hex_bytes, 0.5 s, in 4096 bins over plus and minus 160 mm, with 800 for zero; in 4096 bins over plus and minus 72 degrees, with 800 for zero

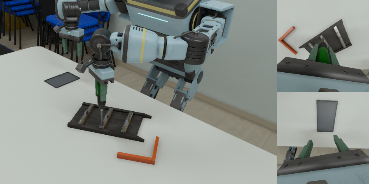R -280 560 1319, 0 100 0, -92 0 39, 70. L -94 545 901, 1 100 0, -53 1 85, 31. Base. Camera 1461, 4 50 87, 100 -8 0

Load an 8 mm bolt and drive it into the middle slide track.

8008008008008008005DF8007FC7B3800800800FFF800800800
